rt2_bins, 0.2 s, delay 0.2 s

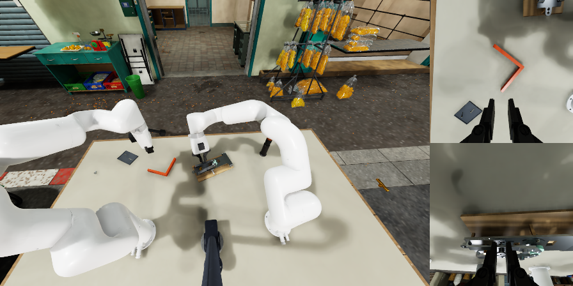R 425 29 73, -45 -13 -88, 29 -96 -1, 14. L 429 310 202, 0 0 -100, -96 -29 0, 21. Camera -83 -6 805, 65 -5 -76, -8 -100 0

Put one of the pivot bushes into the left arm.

0 128 128 128 128 128 128 173 128 128 128 128 128 128 195
